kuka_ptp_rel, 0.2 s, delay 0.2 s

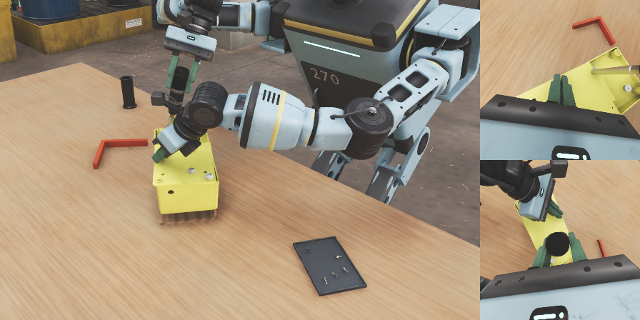R joints 125 40 -71 113 -106 92 -154, 553 -142 262, 51 13 -85, 63 -73 27, 33. L joints 107 4 -68 62 -96 62 -26, 644 -111 128, 17 -64 -75, -97 -26 -1, 2. Torso joints 340. Base. Camera 1160 668 656, -61 -61 -51, -71 70 0

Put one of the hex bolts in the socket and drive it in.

R: GRIP(0.0)
L: GRIP(6.1)
